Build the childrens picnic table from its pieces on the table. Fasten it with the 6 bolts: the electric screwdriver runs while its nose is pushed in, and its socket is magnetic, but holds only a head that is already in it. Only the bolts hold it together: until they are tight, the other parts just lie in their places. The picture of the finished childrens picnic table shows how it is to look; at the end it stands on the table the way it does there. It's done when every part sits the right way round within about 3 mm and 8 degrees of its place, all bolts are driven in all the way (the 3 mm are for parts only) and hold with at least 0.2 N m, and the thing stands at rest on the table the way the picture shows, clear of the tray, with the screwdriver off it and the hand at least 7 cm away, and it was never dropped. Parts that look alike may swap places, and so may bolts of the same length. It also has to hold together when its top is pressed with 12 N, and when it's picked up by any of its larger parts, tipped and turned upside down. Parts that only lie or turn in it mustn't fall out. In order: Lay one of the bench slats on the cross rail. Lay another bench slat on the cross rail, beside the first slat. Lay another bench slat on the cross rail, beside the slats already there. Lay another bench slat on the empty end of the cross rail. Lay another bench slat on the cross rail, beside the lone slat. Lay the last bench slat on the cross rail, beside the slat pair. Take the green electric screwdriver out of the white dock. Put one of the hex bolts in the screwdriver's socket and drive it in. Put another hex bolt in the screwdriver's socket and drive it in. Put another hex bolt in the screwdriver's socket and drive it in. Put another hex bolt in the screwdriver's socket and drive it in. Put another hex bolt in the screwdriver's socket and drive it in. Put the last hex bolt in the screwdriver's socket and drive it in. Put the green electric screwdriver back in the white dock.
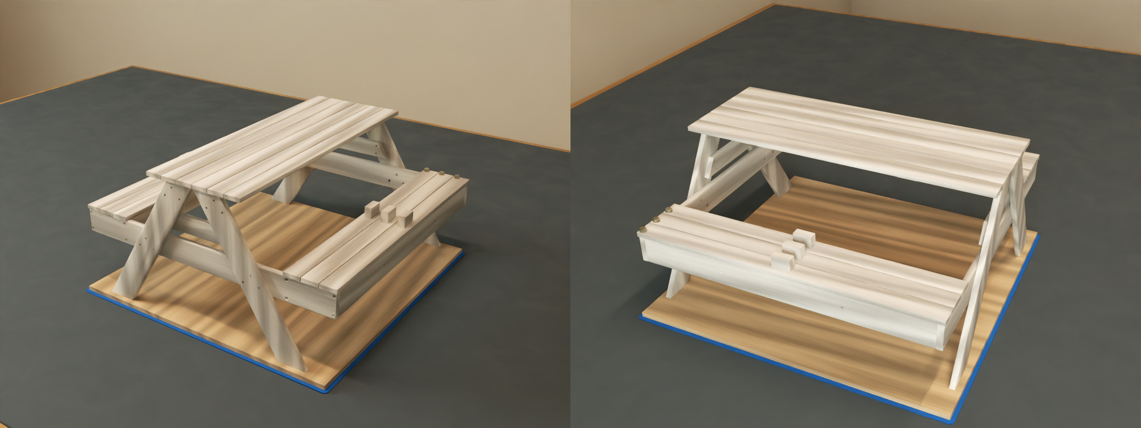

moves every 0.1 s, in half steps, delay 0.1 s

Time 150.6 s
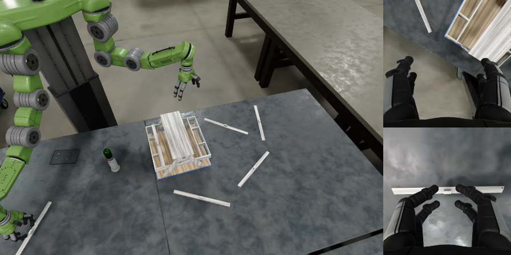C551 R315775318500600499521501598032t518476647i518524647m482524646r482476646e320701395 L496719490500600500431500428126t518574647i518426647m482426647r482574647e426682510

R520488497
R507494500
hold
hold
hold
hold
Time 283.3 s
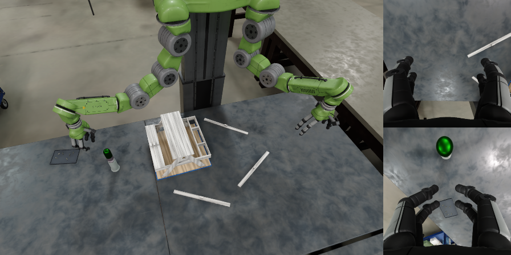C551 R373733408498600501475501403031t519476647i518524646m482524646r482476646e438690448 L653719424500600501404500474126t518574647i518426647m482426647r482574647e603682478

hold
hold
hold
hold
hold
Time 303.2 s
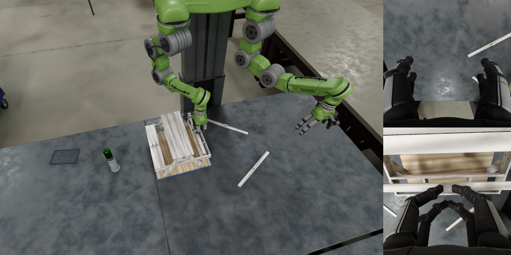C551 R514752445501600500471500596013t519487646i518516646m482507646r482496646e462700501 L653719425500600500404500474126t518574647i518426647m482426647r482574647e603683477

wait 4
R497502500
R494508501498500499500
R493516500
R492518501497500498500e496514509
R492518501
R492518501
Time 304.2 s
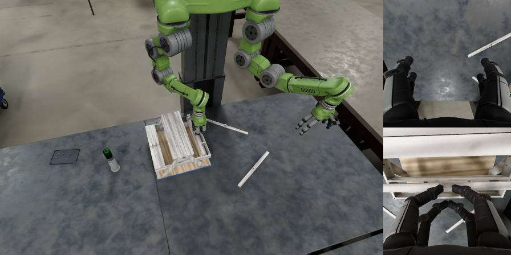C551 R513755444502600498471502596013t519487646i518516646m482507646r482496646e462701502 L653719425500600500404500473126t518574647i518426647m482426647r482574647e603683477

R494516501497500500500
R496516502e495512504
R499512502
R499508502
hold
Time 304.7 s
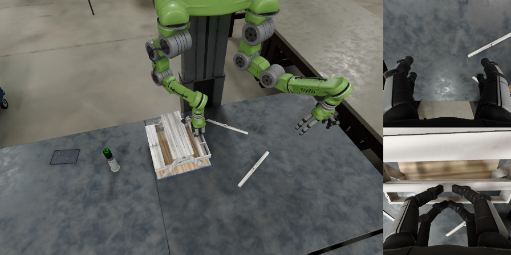C551 R512759444501600497471503596013t519487646i518516646m482507646r482496646e461704504 L653719425500600500404500474126t518574647i518426647m482426647r482574647e604683477

R499504502
R499504502
hold
R499502502
hold
hold
hold
hold
hold
hold
hold
hold
hold
hold
Rt500511495i500486495
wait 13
R498502499
R500500497
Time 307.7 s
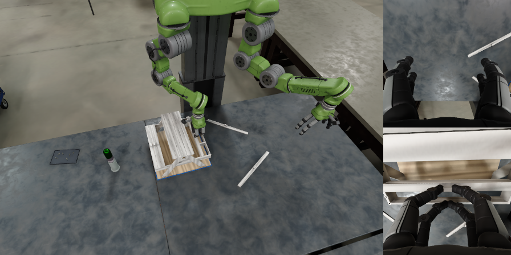C551 R512759444501600497471503596012t519487646i518515646m482507646r482496646e461704504 L653719425500600500404500474126t518574647i518426647m482426647r482574647e604683477

R500502497e503510500
hold
R499504502
hold
hold
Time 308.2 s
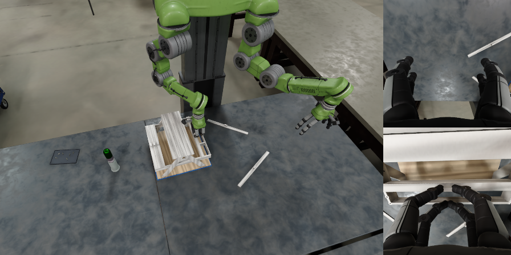C551 R512760444501600497471503596012t519487646i518516645m482507646r482496646e461705503 L653718425500600500404500474126t518574647i518426647m482426647r482574647e604683477

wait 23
Rt500509496i500488496m500487494r500514493
Rt500504499i500495499m500494498r500506498
Rt500499500i500501500m500501500r500499500
Rt500499500m500501500r500499500
Rt500498500i500502500m500502500r500498500
Rt500497500i500503500m500502499r500498499
Rt500497500m500502499r500498499
Rt500496500i500504501m500502500
Ri500504501r500498500
Rt500496501i500505502
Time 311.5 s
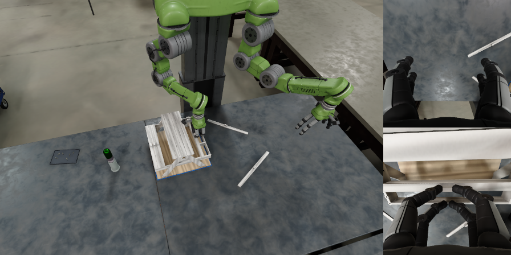C551 R512760444501600497471503596017t519484645i518518645m482510646r482493646e461705503 L653719425500600500404500474126t518574647i518426647m482426647r482574647e604683477

R499500502t500496501i500507502m500503500r500497501
R499496502t500495501i500509502m500507500r500491500
R498494503i500510502m500507500r500490500
R498488503i500511501m500508500r500489500
R499484502i500504500m500506500
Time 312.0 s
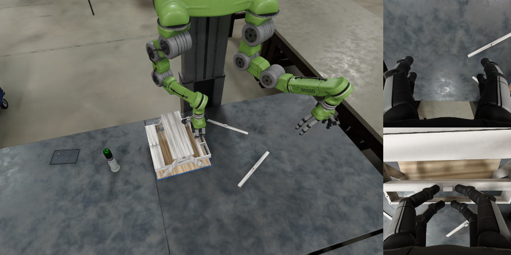C551 R512759444501600497471503596031t519478646i518525646m482516646r482486646e461705503 L653719425500600500404500474126t518574647i518426647m482426647r482574647e604683477

R500480500t500499500i500501500m500506501r500493501
R499480502t500499500i500497500
R499486502t500499500i500496500r500497500
R499494502i500495500m500501500
hold
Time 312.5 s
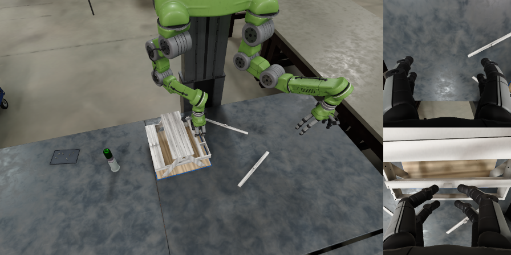C551 R512755444501600497471503596035t519477647i518528647m482523647r482476647e461704503 L653719425500600500404500474126t518574647i518426647m482426647r482574647e604683477

hold
hold
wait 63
R500490500
R503472500
R514466495500490500500
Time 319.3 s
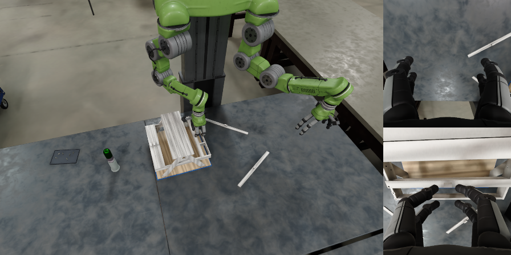C551 R512754444501600497471503596032t519476647i518524647m482524647r482476646e462704503 L653719425500600500404500474126t518574647i518426647m482426647r482574647e604683477

R532478487500474500500
R552496474500458500500
R566508465500448500500
R576514462501442498500
R579516464501438498500
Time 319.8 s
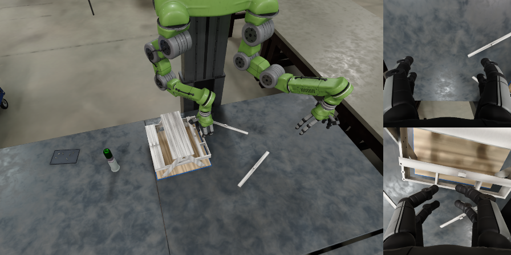C551 R522750439502600498448503585032t519476647i518524647m482524647r482476646e468704493 L653719425500600500404500474126t518574647i518426647m482426647r482574647e604683477

R579518464500438500500
R578518466500438500500
R578518466500438497500
R580518467500438497500
R578518466498438499500
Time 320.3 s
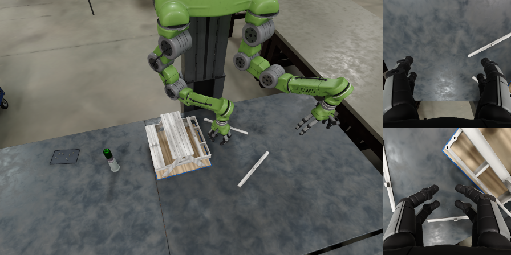C551 R543755430501600500411501545032t519476647i518524647m482524647r482476646e483707478 L653719425500600500404500474126t518574647i518426647m482426647r482574647e603683477

R578518463498436499500
R576518462500436497500
R576518465500438497500
R575520466498438499500
R575522466498438499500
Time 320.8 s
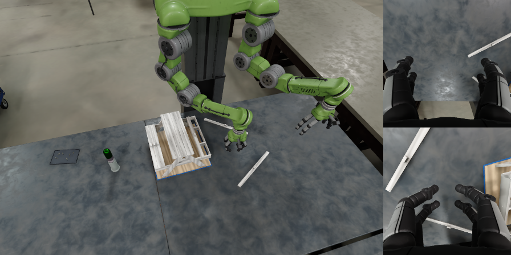C551 R563760421501600501400501491032t519476647i518524647m482524647r482476646e500705465 L653719425500600500404500474126t518574647i518426647m482426647r482574647e603683477

R576524465500438497500
R575524464500438497500
R570524467500442497500
R559524472500448497500
R543530480498462496500
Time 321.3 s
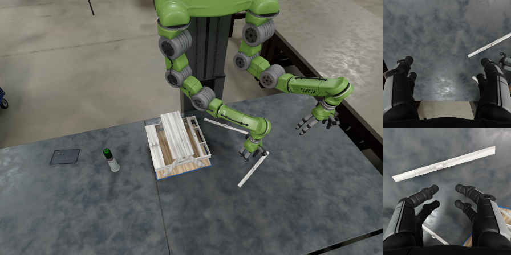C551 R582766412499600502419500441032t519476647i518524647m482524647r482476646e519700454 L653719425500600500404500474126t518574647i518426647m482426647r482574647e603683477

R521536488497478498500
R505532496498490499500
R499518502
R497504500500500497500
hold
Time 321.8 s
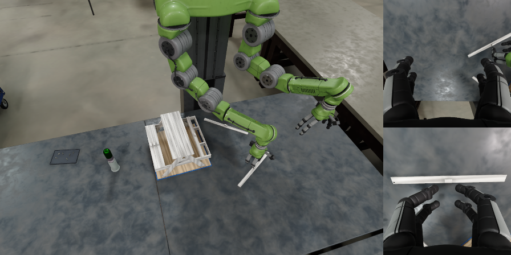C551 R588774409499600501432500427032t519476647i518524647m482524647r482476646e525698450 L653719425500600500404500474126t518574647i518426647m482426647r482574647e603683478

hold
hold
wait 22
R497508500t500501500i500499500m500499500r500501500
R498526496
R498536493
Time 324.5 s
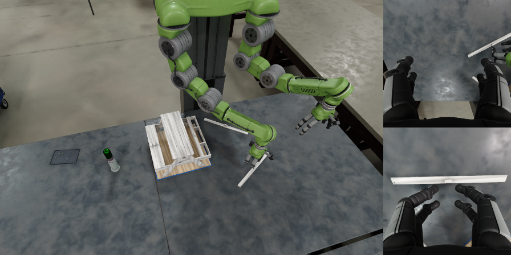C551 R588774409500600501432501427031t519476647i518524647m482524647r482476646e525699450 L653719425500600500404500474126t518574647i518426647m482426647r482574647e603683478

R498536493
R498528496500500500500
R497522500
R498512503
hold
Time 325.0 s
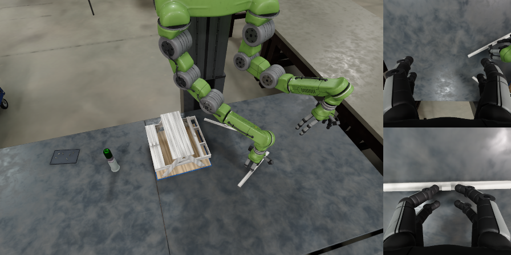C551 R589783407499600501432501427030t519477647i518523647m482523647r482477646e527699448 L653719425500600500404500474126t518574647i518426647m482426647r482574647e603683478

hold
R497498500
hold
Rt500505500i500495500m500495500r500504500
hold
Rt500505500i500495500m500495500r500505500
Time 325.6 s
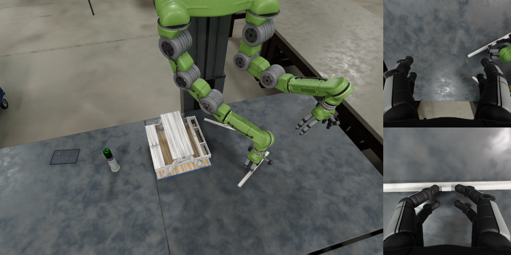C551 R588783407500600501432501427028t519478647i518522647m482522647r482477646e527699448 L653719425500600500404500474126t518574647i518426647m482426647r482574647e603683478

Rt500505500i500495500m500495500r500505500
Rt500505500i500495500m500495500r500505500
Rt500505500i500495500m500495500r500505500
Rt499500500i500499500m500494500r500505500
Rt500499500m500495500r500505500
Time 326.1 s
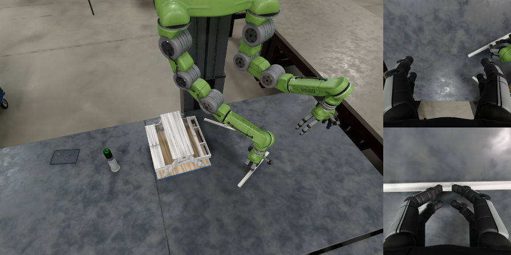C551 R588783407500600501432501427015t519485647i518516647m482514647r482484646e527699448 L653719425500600500404500474126t518574647i518426647m482426647r482574647e603683478

Ri500500499m500494500r500505500
Rm500494499r500505500
Rm500494500r500505500
Rr500505500
Rt500502500i500499500m500499500r500501500
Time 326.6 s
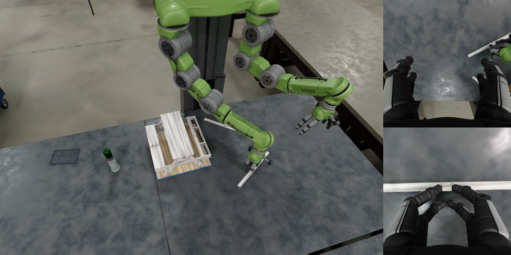C551 R588783407500600501432501427017t519484647i518517647m482506647r482491647e527699448 L653719425500600500404500474126t518574647i518426647m482426647r482574647e603683478

Rt500507498i500492498m500493497r500507497
Rt500511496i500486495m500487493r500513493
Rt500512495i500482493m500484491r500516492
Ri500483493
Rt500512495i500483493m500484492r500516492
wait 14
Ri500483493
hold
hold
hold
hold
hold
hold
hold
hold
hold
R499492502
R499474502500502500500
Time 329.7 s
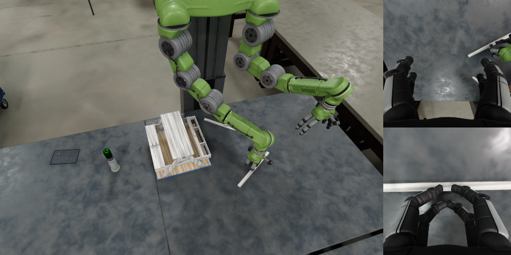C551 R588783407500600501432501427013t519486647i518515646m482504646r482493646e527699448 L653719425500600500404500474126t518574647i518426647m482426647r482574647e603683478

R499456502500506500500
R499442502500520500500
R493432502500536500500
R484422508500550500500
R469420514502558501500
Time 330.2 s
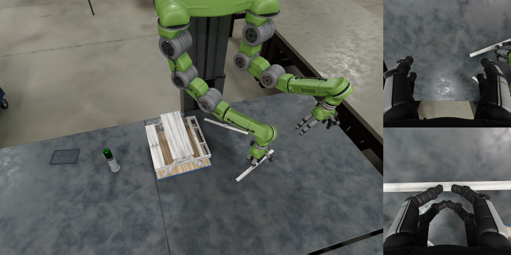C551 R588770407500600501420501440013t519486647i518515646m482504646r482493646e525698450 L653719425500600500404500474126t518574647i518426647m482426647r482574647e603683478

R448428529502562501500
R430444540502564501500
R417462548502564501500
R414474548500562503500
R413482550500562503500
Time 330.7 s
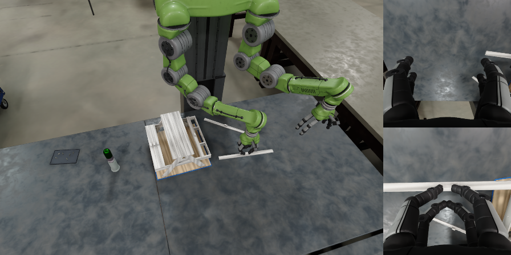C551 R573755416502600501401502490012t519486647i518515646m482504646r482493646e511701458 L653719425500600500404500474126t518574647i518426647m482426647r482574647e603683477

R413486550500564503500
R411488549503564502500
R411488549503564502500
R411486549500562503500
R411486549500562503500
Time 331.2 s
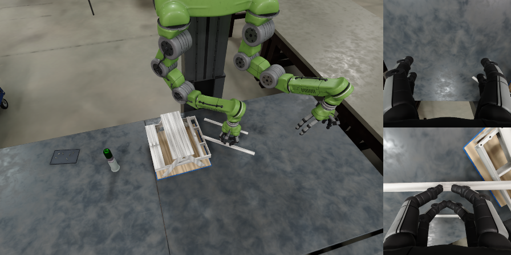C551 R552751428502600500410502544012t519486647i518515646m482504646r482493646e492705471 L653719425500600500404500474126t518574647i518426647m482426647r482574647e604683477

R412484551502564501500
R413486553503564502500
R412488551502562504500
R415492547500560503500
R423496543500554503500
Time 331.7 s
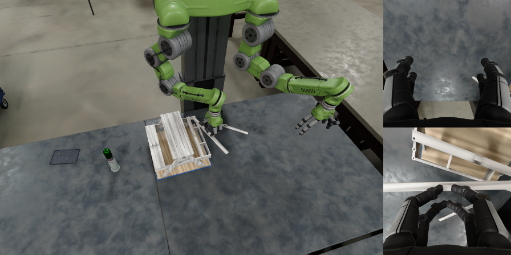C551 R530747440502600499446502584012t519486647i518515646m482504646r482493646e473705486 L653719425500600500404500474126t518574647i518426647m482426647r482574647e604683477

R436506535502544501500
R458524523502528501500
R478532513502514501500
R494522505
R498508503500502503500
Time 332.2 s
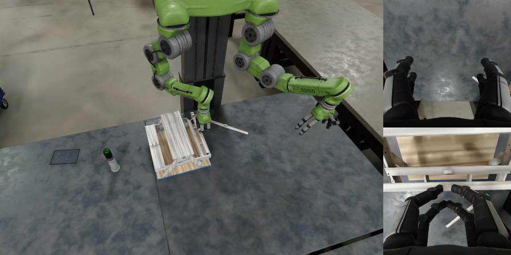C551 R518751446502600499471501596012t519486647i518515646m482504646r482493646e463705497 L653719425500600500404500474126t518574647i518426647m482426647r482574647e604683477

hold
hold
hold
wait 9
Ri500482492
hold
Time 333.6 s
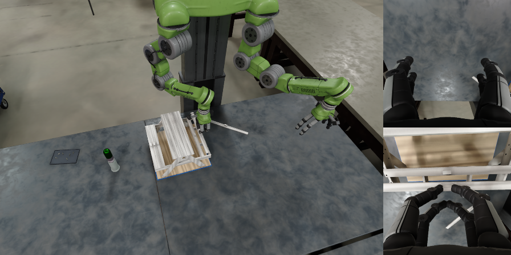C551 R518752446501600500472501596012t519486647i518515646m482504646r482493646e463705497 L653719425500600500404500474126t518574647i518426647m482426647r482574647e604683477

hold
Ri500483493
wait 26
R499502502
R497508500
R494514501500498497500
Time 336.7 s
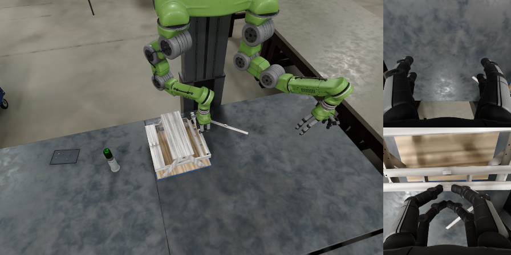C551 R518752446500600500472501596012t519486647i518515646m482504646r482493646e463705497 L653719425500600500404500474126t518574647i518426647m482426647r482574647e604683477

R493518500
R493518500
R496518502
R498516503
R499516502
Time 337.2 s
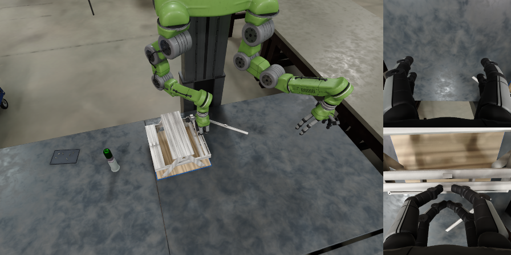C551 R517757446502600500471501596012t519486647i518515646m482504646r482493646e462707498 L653719425500600500404500474126t518574647i518426647m482426647r482574647e604683477

R497512500
R494508501
R493504500
R494504501
R497504500
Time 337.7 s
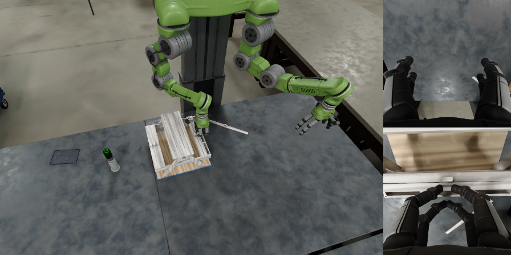C551 R517759445502600500471501596012t519486647i518515646m482504646r482493646e462707499 L653719425500600500404500474126t518574647i518426647m482426647r482574647e604683477

hold
hold
Rt500511496
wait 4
R499502502501500498500
hold
hold
hold
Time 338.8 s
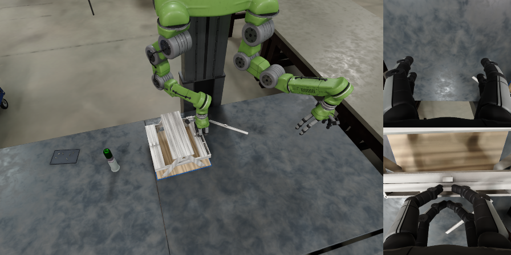C551 R517759445502600500471501596012t519486647i518515646m482504646r482493646e462707499 L653719425500600500404500474126t518574647i518426647m482426647r482574647e604683477

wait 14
Rt500506498i500490496m500491496r500509496
Rt500501500i500499500m500499500r500501500
Rt500499500i500501500m500501500r500499500
Rt500498500i500501500m500501500r500498500
Rt500497500i500502500m500502500
Rt500497500i500502500m500502500r500498500
Rt500496500i500504500m500503500r500497500
Rt500495500i500504500
Ri500504500
Rt500496501i500504501
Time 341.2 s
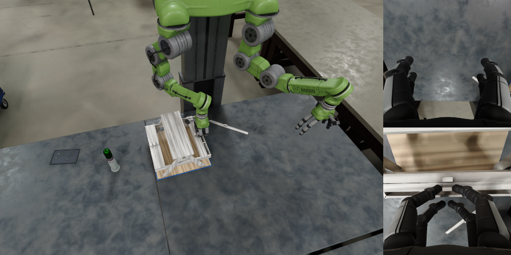C551 R517759445502600500471501596021t519482646i518519646m482509647r482489646e462707499 L653719425500600500404500474126t518574647i518426647m482426647r482574647e604683477

Rt500496501i500504501m500506500r500495500
R499498502i500505501m500508500r500495500
R499496502t500496501i500506501m500509500r500494500
R499494502i500505501r500496500
R499490502t500499500m500506500r500495500
R499484502t500501500i500499500r500496500
